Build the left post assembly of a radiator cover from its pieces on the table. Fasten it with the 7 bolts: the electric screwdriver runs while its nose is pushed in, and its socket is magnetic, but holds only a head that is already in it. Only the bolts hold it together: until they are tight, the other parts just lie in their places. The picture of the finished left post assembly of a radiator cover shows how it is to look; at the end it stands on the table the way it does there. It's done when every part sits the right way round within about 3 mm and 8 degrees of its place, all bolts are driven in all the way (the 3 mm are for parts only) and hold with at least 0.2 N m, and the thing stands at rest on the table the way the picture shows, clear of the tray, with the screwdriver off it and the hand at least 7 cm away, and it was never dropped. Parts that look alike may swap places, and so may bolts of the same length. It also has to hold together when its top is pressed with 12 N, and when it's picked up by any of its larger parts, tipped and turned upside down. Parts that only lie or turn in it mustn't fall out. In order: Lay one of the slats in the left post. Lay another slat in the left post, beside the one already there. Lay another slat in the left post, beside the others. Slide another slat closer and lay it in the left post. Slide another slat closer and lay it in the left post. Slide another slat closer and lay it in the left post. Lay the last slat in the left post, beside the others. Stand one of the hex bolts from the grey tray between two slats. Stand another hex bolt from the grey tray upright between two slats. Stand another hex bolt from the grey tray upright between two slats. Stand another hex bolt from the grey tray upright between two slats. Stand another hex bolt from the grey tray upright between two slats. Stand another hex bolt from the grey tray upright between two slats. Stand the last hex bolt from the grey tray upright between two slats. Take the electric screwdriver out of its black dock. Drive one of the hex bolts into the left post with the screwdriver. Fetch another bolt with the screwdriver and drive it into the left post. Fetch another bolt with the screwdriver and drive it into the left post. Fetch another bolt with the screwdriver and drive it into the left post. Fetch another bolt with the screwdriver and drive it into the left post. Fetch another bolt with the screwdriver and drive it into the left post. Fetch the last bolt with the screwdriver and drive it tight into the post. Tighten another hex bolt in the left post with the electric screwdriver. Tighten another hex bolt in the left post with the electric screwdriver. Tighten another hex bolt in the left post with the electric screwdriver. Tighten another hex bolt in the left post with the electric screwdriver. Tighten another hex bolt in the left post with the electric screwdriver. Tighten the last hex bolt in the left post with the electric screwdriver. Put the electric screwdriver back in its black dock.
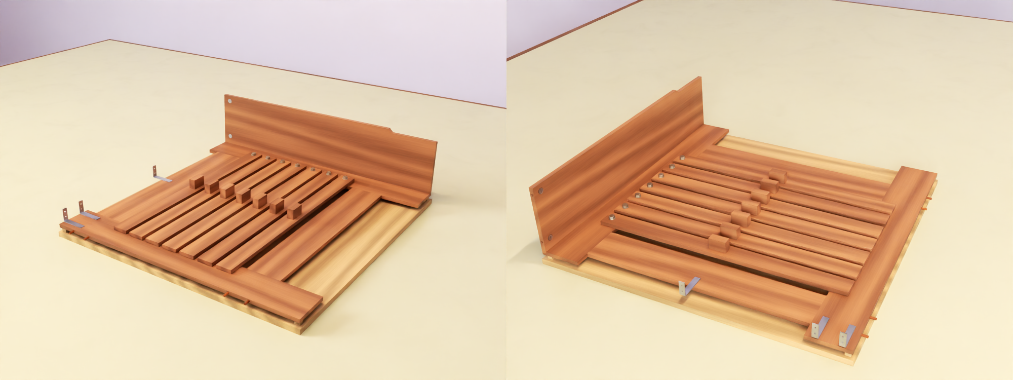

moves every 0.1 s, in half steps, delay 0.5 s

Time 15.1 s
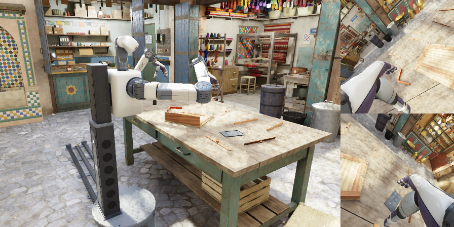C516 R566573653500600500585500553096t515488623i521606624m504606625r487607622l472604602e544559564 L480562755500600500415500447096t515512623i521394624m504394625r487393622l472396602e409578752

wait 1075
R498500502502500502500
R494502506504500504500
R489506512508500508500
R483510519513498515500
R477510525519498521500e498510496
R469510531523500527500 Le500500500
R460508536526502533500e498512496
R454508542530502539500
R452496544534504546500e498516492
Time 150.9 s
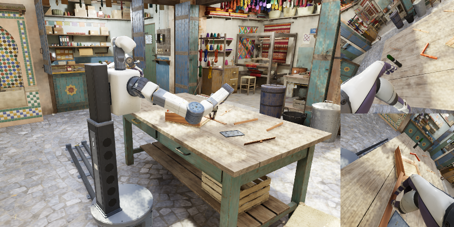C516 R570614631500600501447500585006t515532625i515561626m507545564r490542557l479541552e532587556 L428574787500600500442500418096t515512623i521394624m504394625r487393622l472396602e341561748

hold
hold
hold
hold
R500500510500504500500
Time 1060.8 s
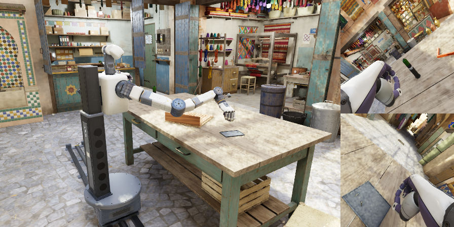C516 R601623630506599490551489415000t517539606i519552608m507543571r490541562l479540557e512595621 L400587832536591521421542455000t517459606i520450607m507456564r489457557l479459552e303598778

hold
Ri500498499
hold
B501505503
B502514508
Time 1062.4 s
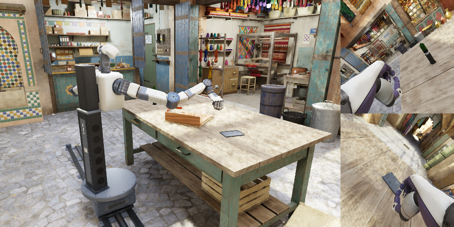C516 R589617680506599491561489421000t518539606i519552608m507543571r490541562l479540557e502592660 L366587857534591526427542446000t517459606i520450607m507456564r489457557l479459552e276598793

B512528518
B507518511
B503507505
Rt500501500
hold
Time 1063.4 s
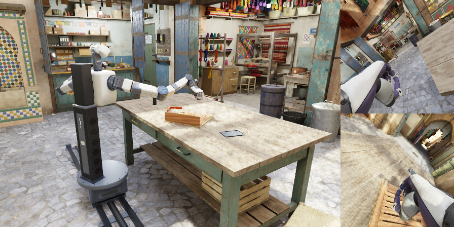C516 R565616753508599492573489432000t518539606i519552608m507543571r490541562l479540557e483592719 L316587891529591531437542435000t517459606i520450607m507456564r489457557l479459552e238598813

hold
hold
Rt500502499
hold
hold
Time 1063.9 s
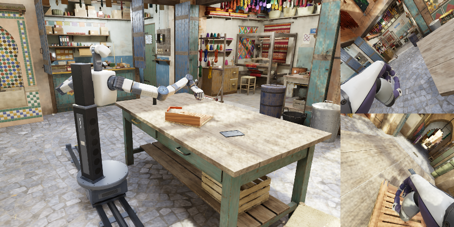C516 R565616753508599492573489432000t518539606i519552608m507543570r490541562l479540557e483592719 L316587891529591531437542435000t517459606i520450607m507456564r489457557l479459552e238598812

hold
hold
R486510497502496502500
R468522494504492504500
R446536489506484506500
R431546487506480508500
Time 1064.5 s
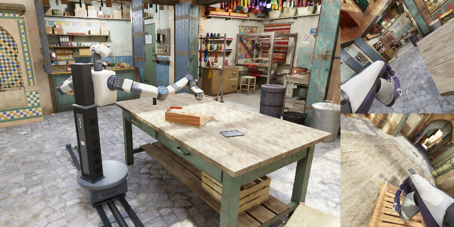C516 R565617753508599492573489432000t518539606i519552608m507543570r490541562l479540557e483592719 L316587891529591531437542435000t517459606i520450607m507456564r489457557l479459552e238598813

R425554484506478510500
R429558485508478510500
R446560489506484508500
R470558495504492504500
R488550499
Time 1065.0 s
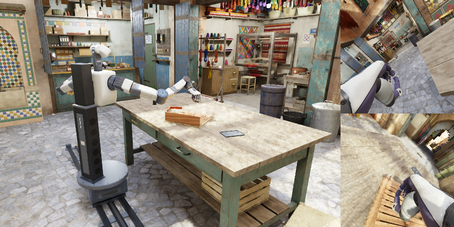C516 R557622751506600496578493438000t518539606i519552608m507543570r490541562l479540557e482597711 L316587891529591531437542435000t517459606i520450607m507456564r489457557l479459552e238598812

R496540500
R498524500
hold
hold
hold
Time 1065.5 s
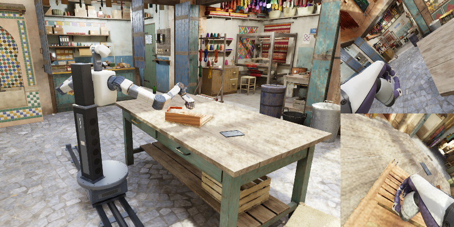C516 R544637749501600500586499449000t518539606i519552608m507543570r490541562l479540557e477604693 L316587891529591531437542435000t517459606i520450607m507456564r489457557l479459552e238598812

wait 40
R502504498
R502512496
R502518496
R500518498e500498494
R500514500
R500510500
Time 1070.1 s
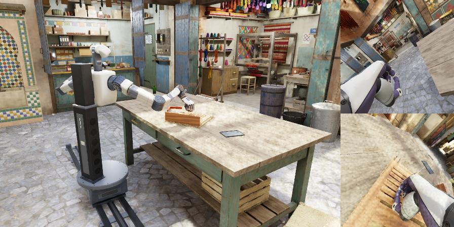C516 R543641749500600500586500449000t518539606i519552608m507543570r490541562l479540557e476606692 L316587891529591531437542435000t517459606i520450607m507456564r489457557l479459552e238598813

R500508500
R500506500
R500504500
hold
hold
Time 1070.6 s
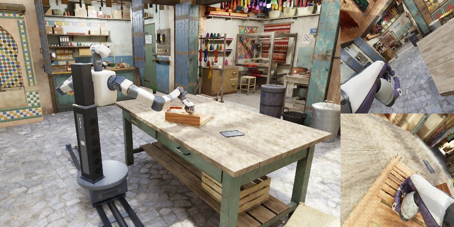C516 R543645748500600500586500449000t518539606i519552608m507543570r490541562l479540557e476606691 L316587891529591531437542435000t517459606i520450607m507456564r489457557l479459552e238598813

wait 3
Ri500499499
Rt500501500
Rt500499500i500501500
Rt500497500i500503500
Rt500494501i499505500
Rt500497500i499507500m500500501r500500501l500500501
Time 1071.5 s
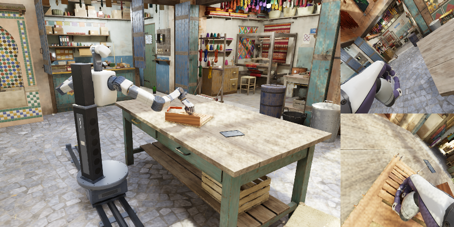C516 R543646748500600500586500449000t518539606i519552608m507543570r490541562l479540557e476607691 L316587891529591531437542435000t517459606i520450607m507456564r489457557l479459552e238598813

Rm500500503r500499503l500500502
Rl500500502
Rl500500502
Rr500500501
Rm499500501
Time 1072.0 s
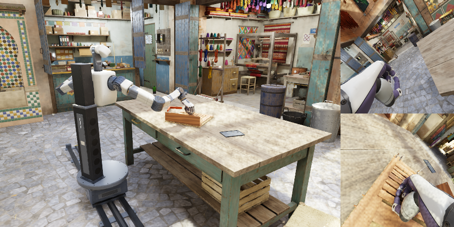C516 R543646748500600500586500449000t517536606i519554608m507543570r490541562l479540557e476607691 L316587891529591531437542435000t517459606i520450607m507456564r489457557l479459552e238598813

R500498500
R500492500
R500484500
R498476498
R494468490
R491462484
R489464479
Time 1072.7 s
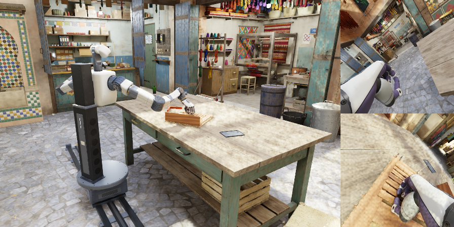C516 R543646748500600500586500449002t517535606i518560608m506543574r490540566l479539559e476607691 L316587891529591531437542435000t517459606i520450607m507456564r489457557l479459552e238598813

R489470479
R493482486
R496492494
hold
hold
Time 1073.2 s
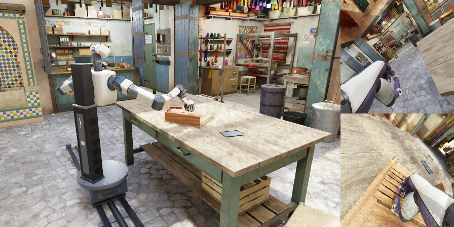C516 R542639746501600500586500449002t517535606i518560608m506543574r490540566l479539559e476604689 L316587891529591531437542435000t517459606i520450607m507456564r489457557l479459552e238598813

hold
hold
hold
hold
hold
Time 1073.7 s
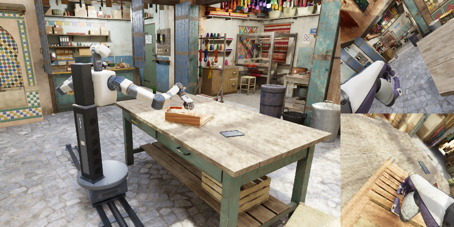C516 R541635743500600500586500449002t517535606i518560608m506543574r490540566l479539559e476602685 L316587891529591531437542435000t517459606i520450607m507456564r489457557l479459552e238598813

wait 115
R500498500
R500484500
R500468500
R500448500
R500438500
R500438500
R500448498
R500462498
R500474500
R500486500
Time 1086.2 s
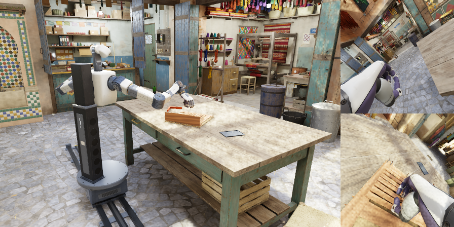C516 R541629743500600500586500449002t517535606i518560608m506543574r490540566l479539559e477600686 L316587891529591531437542435000t517459606i520450607m507456564r489457557l479459552e238598813

hold
hold
hold
hold
hold
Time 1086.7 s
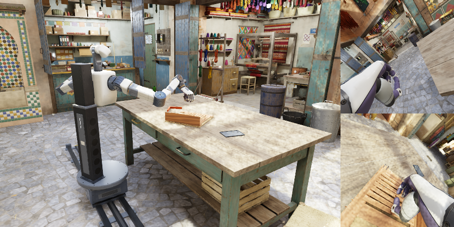C516 R541617743500600500586500449002t517535606i518560608m506543574r490540566l479539559e479597688 L316587891529591531437542435000t517459606i520450607m507456564r489457557l479459552e238598813

B499499500
B498495500
R500500500 B496489500
B492483500
B488476500
B486469500
B484464500
B482459500
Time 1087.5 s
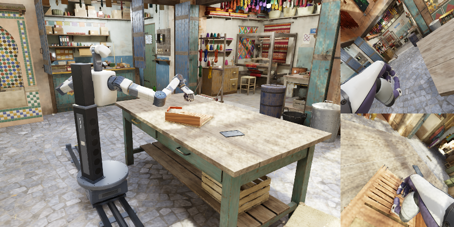C516 R541616742501600500586500449002t517535606i518560608m506543574r490540566l479539559e480596687 L317587890529591530437542435000t517459606i520450607m507456564r489457557l479459552e238598812

B480454500
B477449500
B475445500
B473441500
B472439500
